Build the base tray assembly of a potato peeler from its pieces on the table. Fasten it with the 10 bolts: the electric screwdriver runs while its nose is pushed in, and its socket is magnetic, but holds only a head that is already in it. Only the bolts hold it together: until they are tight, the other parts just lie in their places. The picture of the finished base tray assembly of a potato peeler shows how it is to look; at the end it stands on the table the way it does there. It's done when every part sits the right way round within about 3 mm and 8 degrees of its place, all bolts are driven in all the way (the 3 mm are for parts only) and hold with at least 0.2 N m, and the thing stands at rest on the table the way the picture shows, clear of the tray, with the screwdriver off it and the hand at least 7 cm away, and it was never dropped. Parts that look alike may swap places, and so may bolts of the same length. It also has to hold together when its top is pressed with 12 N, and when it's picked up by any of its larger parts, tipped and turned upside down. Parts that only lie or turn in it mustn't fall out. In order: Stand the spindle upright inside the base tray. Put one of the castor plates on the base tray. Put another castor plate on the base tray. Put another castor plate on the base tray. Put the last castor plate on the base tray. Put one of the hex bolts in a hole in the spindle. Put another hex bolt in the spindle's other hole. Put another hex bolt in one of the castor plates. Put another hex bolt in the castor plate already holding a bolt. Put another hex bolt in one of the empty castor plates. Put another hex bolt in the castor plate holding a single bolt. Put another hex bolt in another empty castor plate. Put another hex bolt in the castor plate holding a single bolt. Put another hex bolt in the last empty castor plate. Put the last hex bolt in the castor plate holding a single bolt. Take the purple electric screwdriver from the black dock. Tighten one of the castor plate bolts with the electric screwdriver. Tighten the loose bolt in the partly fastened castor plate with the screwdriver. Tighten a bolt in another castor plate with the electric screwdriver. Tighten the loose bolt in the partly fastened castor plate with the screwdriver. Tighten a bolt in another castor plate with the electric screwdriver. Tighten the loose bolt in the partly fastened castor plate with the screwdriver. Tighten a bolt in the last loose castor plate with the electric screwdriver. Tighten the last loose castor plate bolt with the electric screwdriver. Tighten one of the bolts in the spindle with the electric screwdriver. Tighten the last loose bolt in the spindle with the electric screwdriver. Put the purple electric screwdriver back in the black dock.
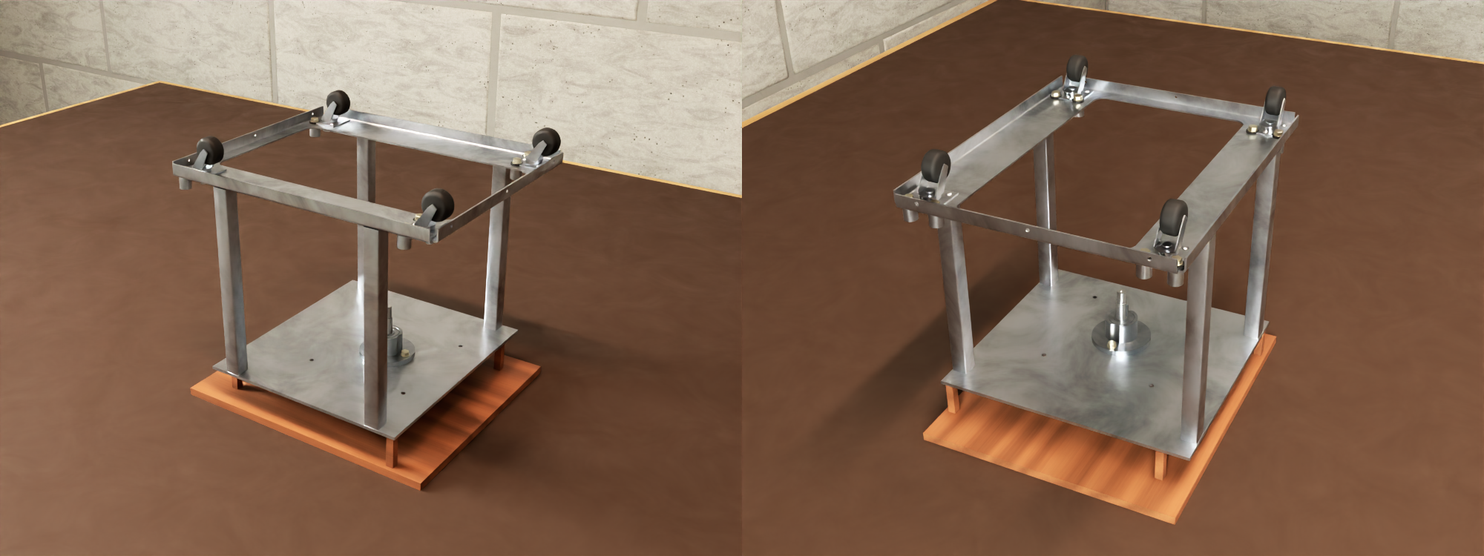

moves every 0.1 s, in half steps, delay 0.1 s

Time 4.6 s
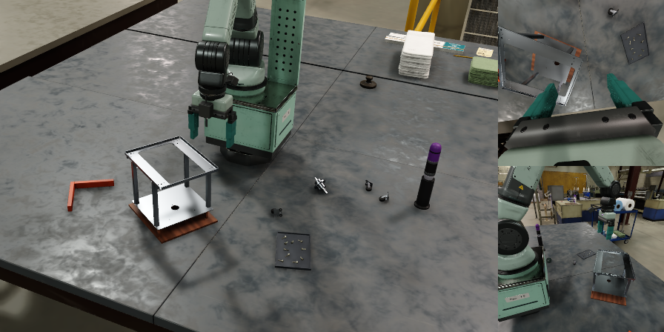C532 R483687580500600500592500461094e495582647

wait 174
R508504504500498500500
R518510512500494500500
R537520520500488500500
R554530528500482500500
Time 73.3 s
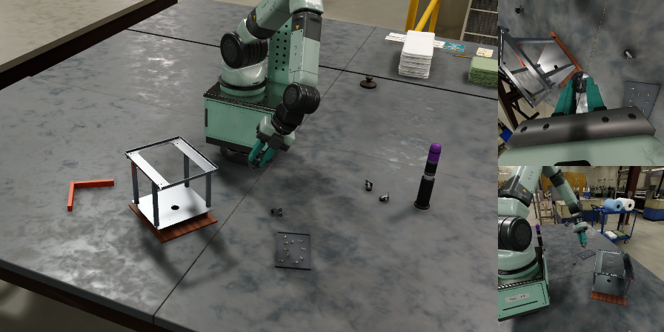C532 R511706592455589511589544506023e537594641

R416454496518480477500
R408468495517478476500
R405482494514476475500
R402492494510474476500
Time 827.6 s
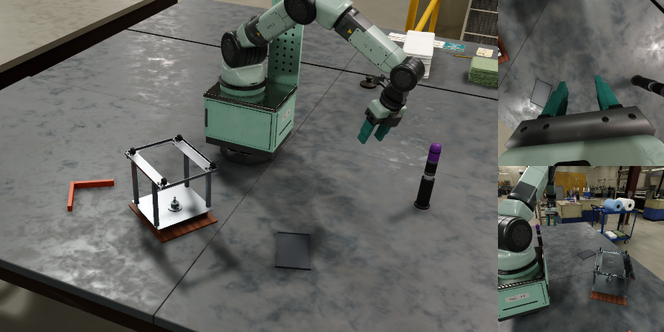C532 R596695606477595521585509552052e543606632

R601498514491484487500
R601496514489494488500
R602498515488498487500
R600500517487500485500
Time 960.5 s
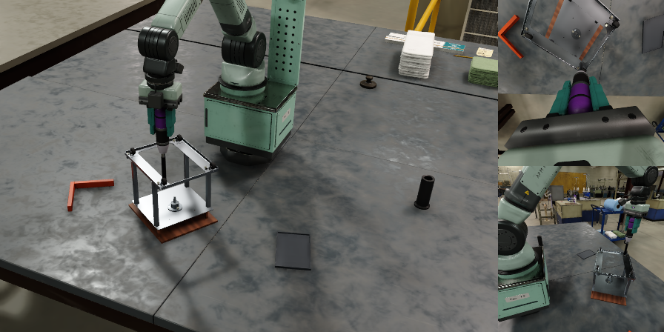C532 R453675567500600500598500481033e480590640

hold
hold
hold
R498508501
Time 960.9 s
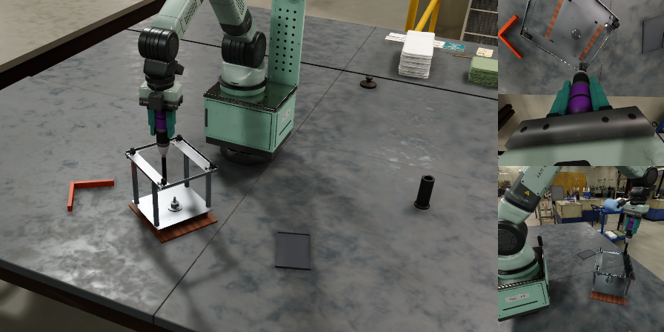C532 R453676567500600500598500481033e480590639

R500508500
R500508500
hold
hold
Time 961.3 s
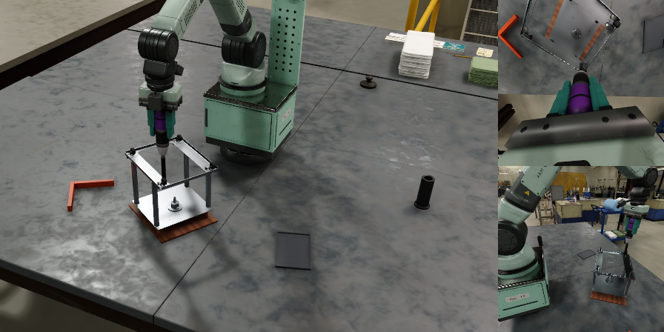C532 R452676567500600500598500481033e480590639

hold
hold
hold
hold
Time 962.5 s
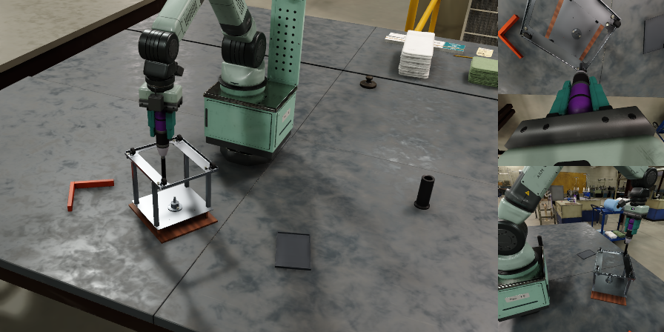C532 R453676567500600500598501481033e480590639

R500510500
hold
hold
hold
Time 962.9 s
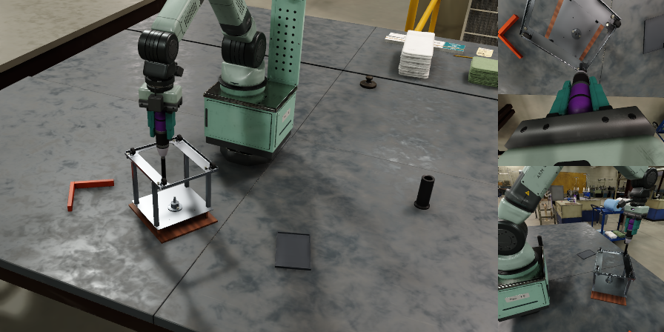C532 R452677567500600500598500481033e480591639

hold
R503510500
hold
hold
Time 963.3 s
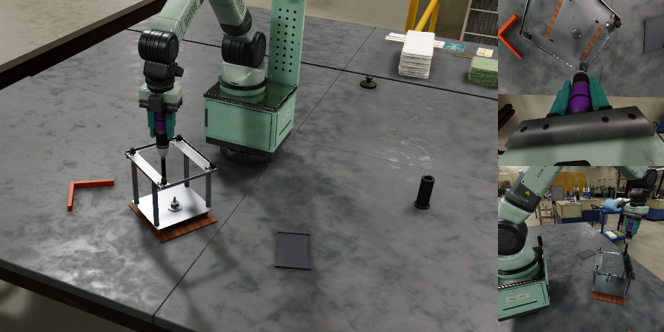C532 R453677567499600500598501481033e480590639

R500508500
hold
hold
R502510499
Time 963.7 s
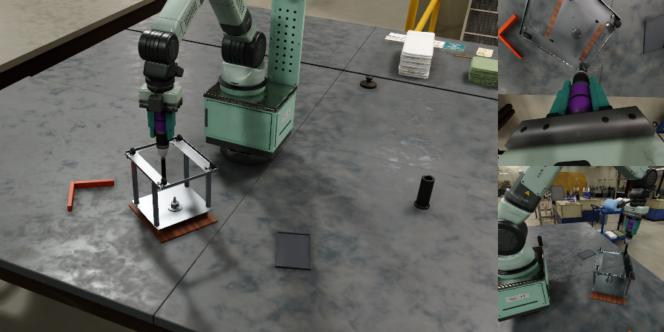C532 R452677567500600500598500481033e480590639

hold
hold
hold
hold
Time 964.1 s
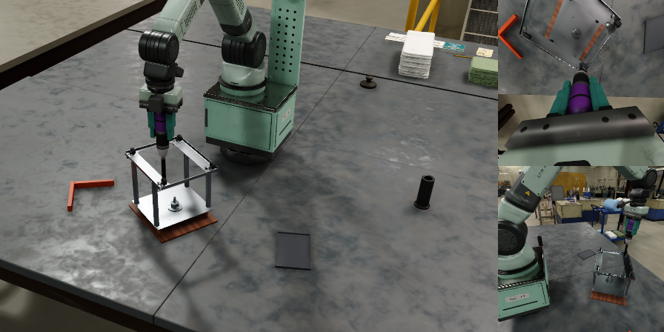C532 R453677567499600500598501481033e480591639

hold
R500510500
hold
hold
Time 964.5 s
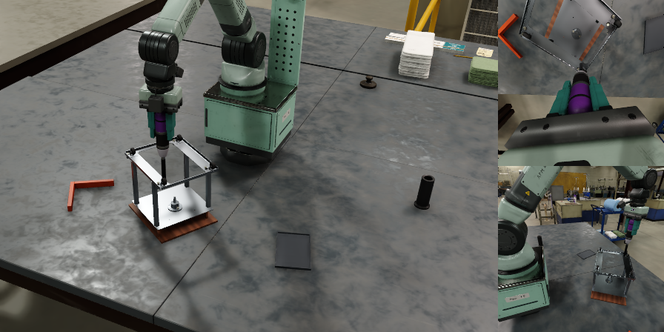C532 R452677567500600500598500481033e480591639

hold
hold
hold
hold
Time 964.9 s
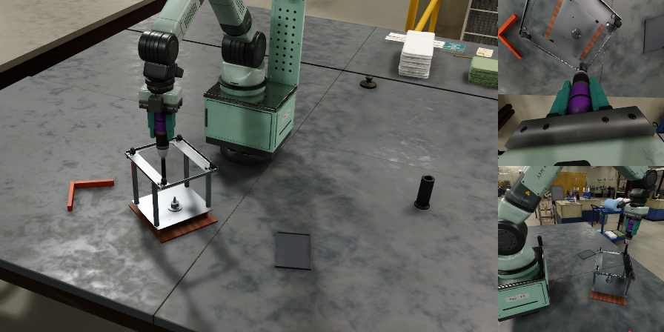C532 R452677567500600500598500481033e480591639

hold
hold
hold
hold
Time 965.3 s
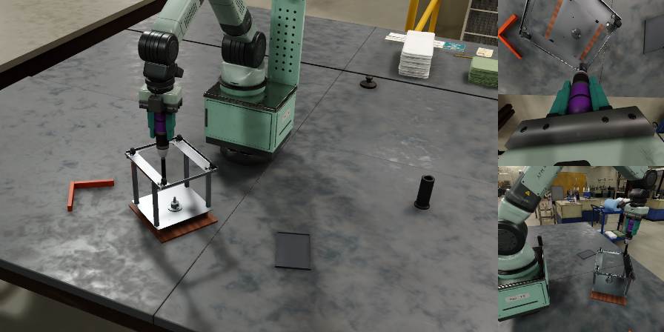C532 R452677567500600500598500481033e480591639

hold
hold
hold
hold
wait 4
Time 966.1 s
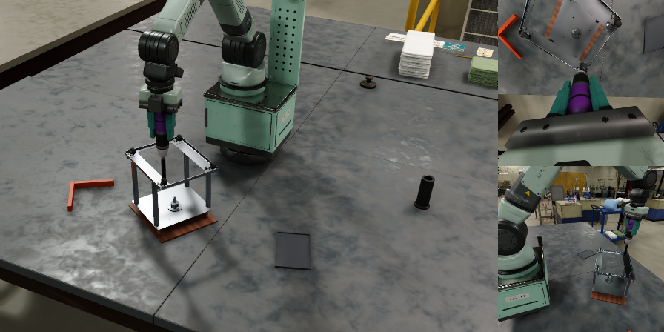C532 R452677567500600500598500481033e480591639

hold
hold
hold
hold
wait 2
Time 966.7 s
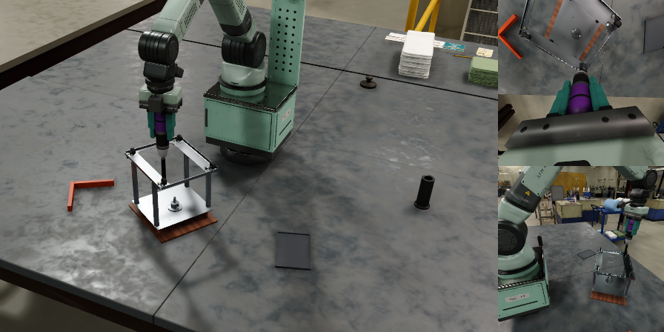C532 R452677567500600500598500481033e480591639

hold
hold
hold
hold
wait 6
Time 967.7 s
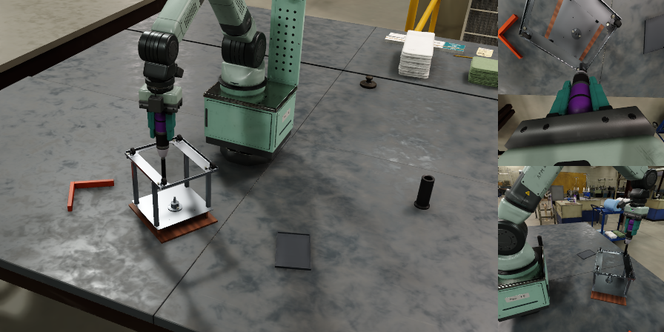C532 R452677567500600500598500481033e480591639

hold
hold
hold
hold
hold
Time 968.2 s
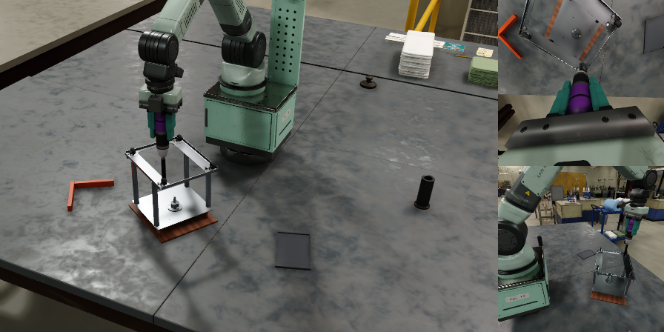C532 R452677567500600500598500481033e480591639

hold
hold
hold
hold
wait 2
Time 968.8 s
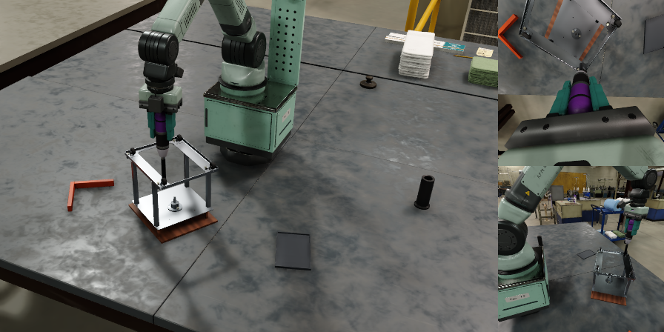C532 R452677567500600500598500481033e480591639

hold
hold
R502506499
R502502499
R502492499
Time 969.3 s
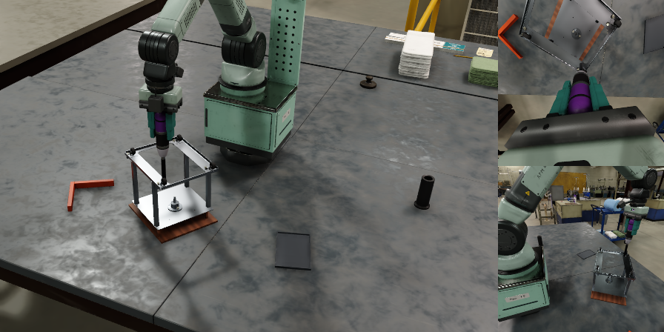C532 R452677567500600500598500481033e480591639

R500480500
R498470497
R494460492
R488464487
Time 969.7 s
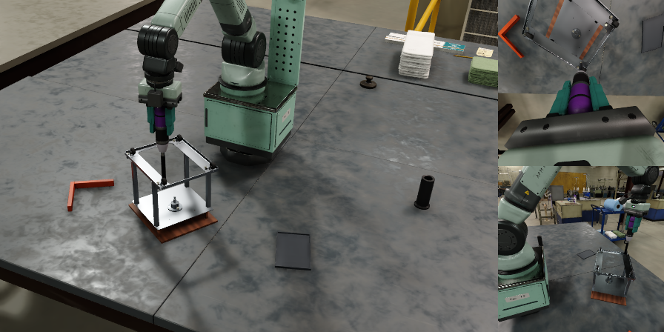C532 R452673567500600500598500481033e480590640

R484474482
R484486482
R487492485
R490496490
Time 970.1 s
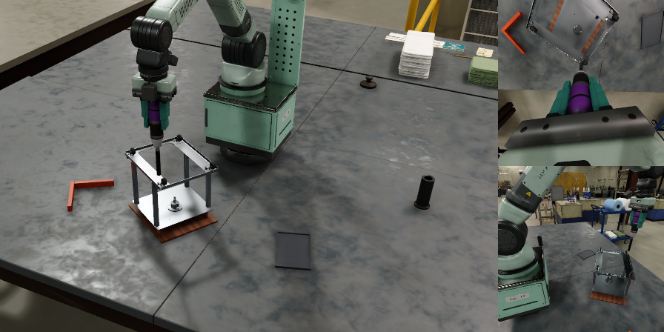C532 R450668564500600500598500481033e479592638

hold
hold
hold
hold
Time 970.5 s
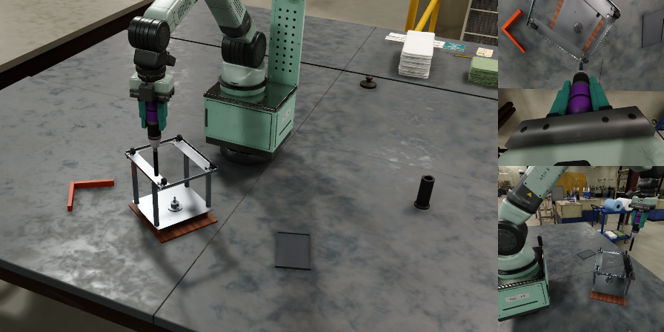C532 R448668562500600500598500481033e478593637

hold
hold
hold
hold
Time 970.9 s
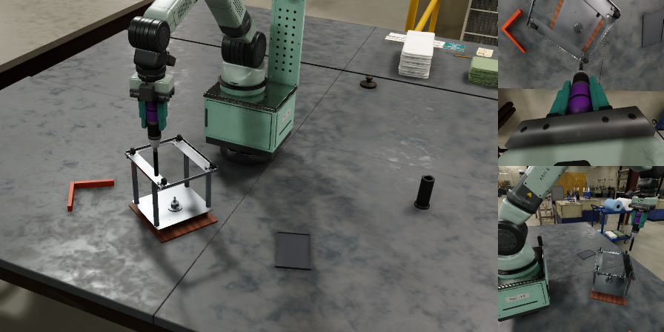C532 R448668562500600500598500481033e478593637

hold
hold
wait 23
R501502504
R501508509
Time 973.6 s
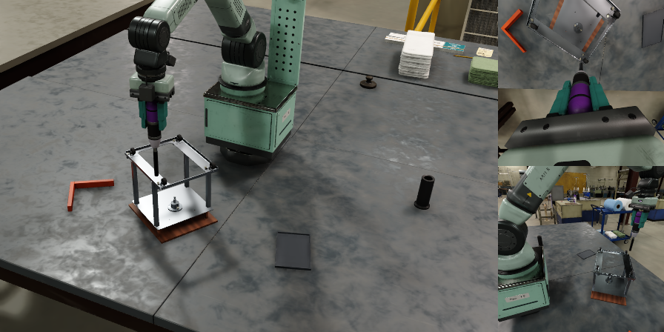C532 R448668562500600500598500481033e478593637

R501510512
R501512512
R500510507
R501510502
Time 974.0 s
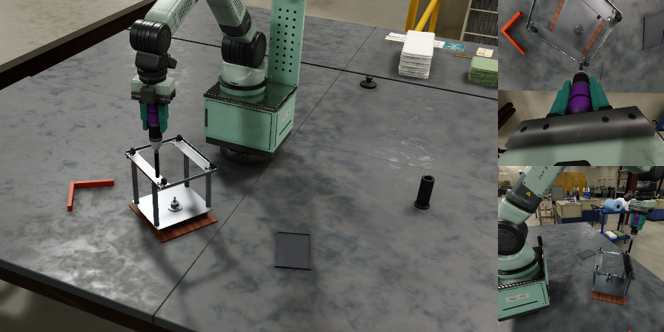C532 R449671565500600500598500481033e479592638

R500510500
R501510502
R501506502
R500504500
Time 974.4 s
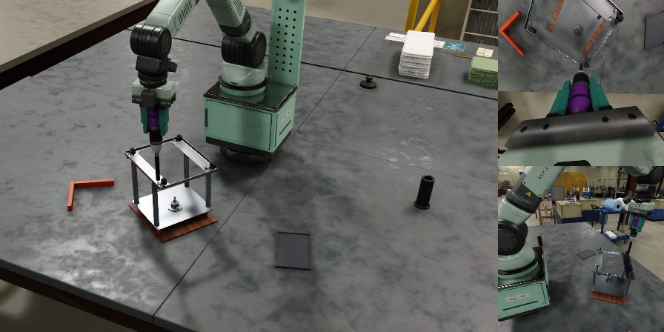C532 R449673565500600500598500481033e479592638

R499502498
R499502498
R500502500
R500502500
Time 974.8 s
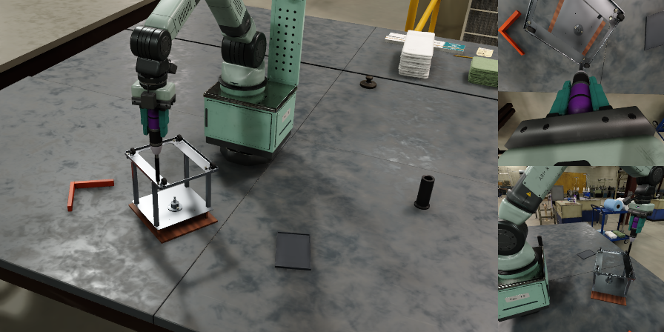C532 R449674565500600500598500481033e478592637

R500500500
R500500500
hold
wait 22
R500502500
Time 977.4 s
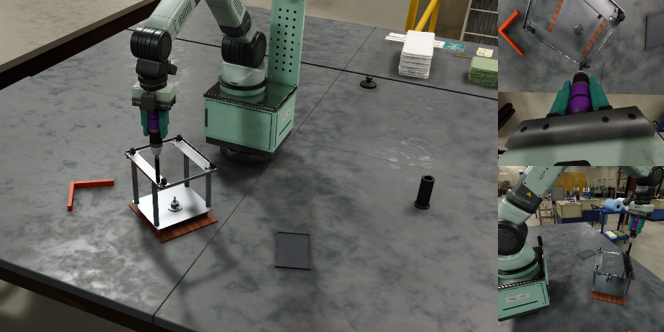C532 R449675565500600500598500481033e478592637

R500506500
R500510500
R500512500
hold
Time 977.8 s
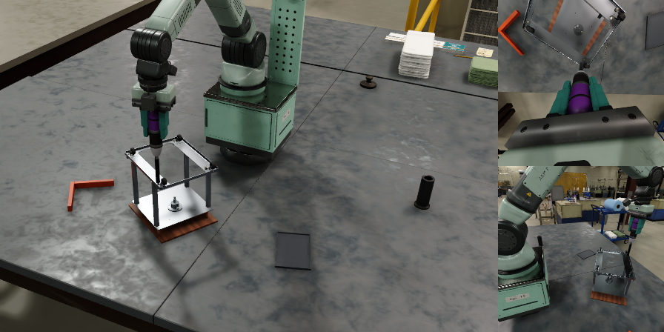C532 R449675565500600500598500481033e478593637

hold
hold
hold
R500508500
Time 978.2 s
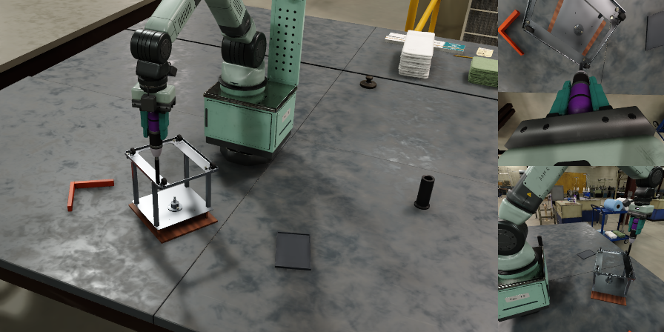C532 R449676565500600500598500481033e478593637

R500510500
hold
hold
hold
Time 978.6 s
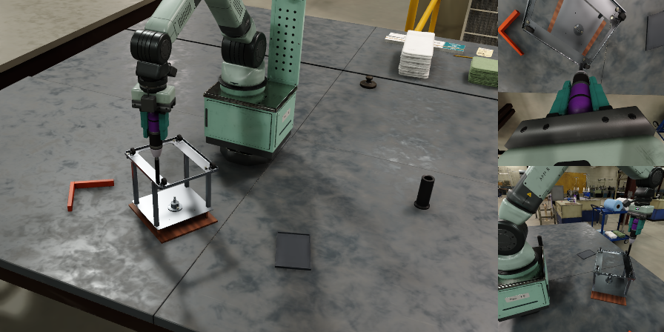C532 R449676565500600500598500481033e478593637

hold
hold
hold
hold
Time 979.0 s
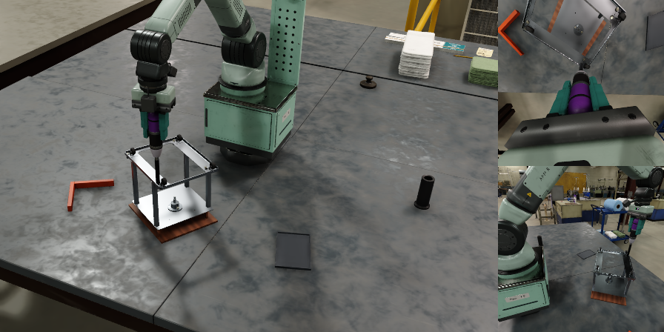C532 R449676565500600500598500481033e478593637

hold
R501510502
hold
hold
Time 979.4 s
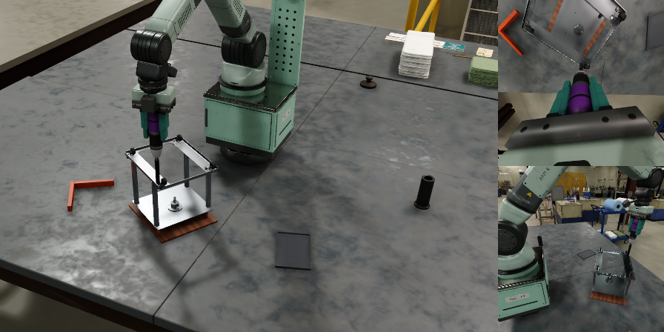C532 R449676565500600500598500481033e478593637

R500508500
hold
R500510500
hold
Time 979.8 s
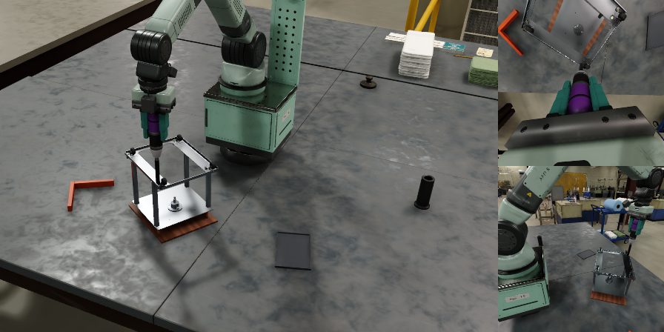C532 R449676565500600500598500481033e478593637

hold
hold
R500510500
hold
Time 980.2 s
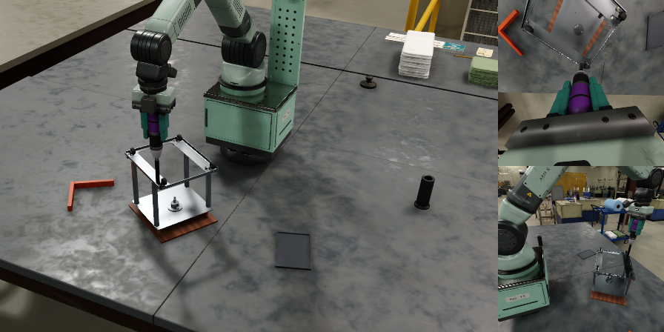C532 R449677565500600500598500481033e478593637

hold
hold
R501510502
hold
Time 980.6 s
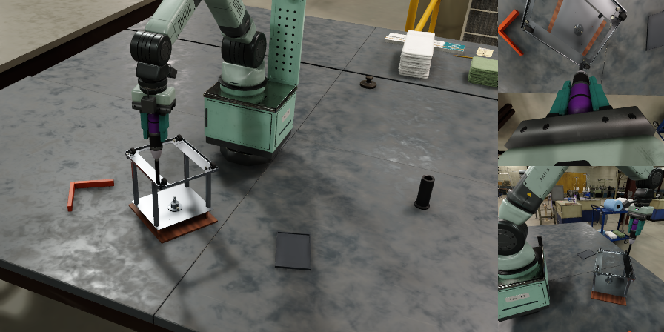C532 R449677565500600500598500481033e478593637

hold
R500510500
hold
hold
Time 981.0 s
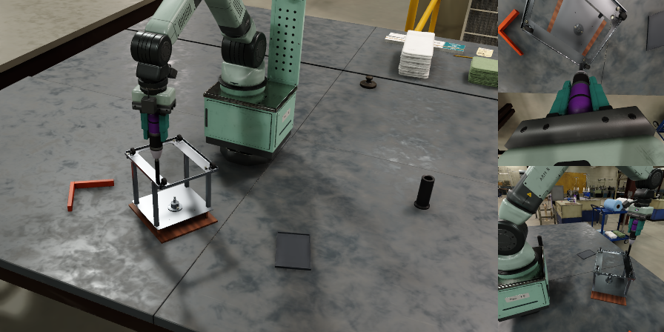C532 R449677565500600500598500481033e478593637

hold
hold
R500510500
hold
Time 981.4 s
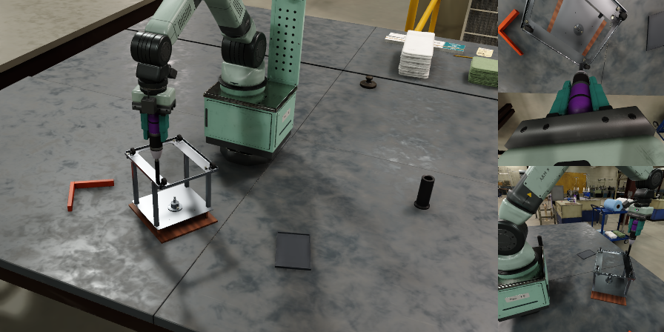C532 R449677565500600500598500481033e478593637

hold
hold
hold
hold
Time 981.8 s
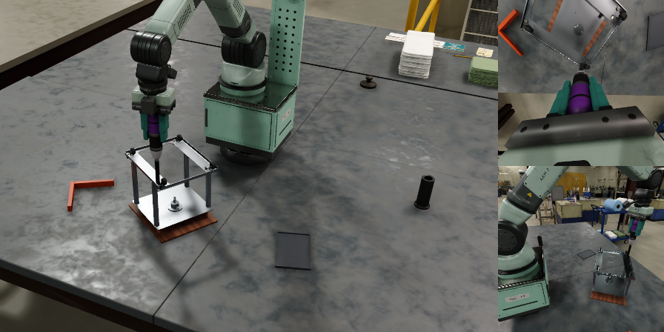C532 R449677565500600500598500481033e478593636

hold
hold
hold
hold
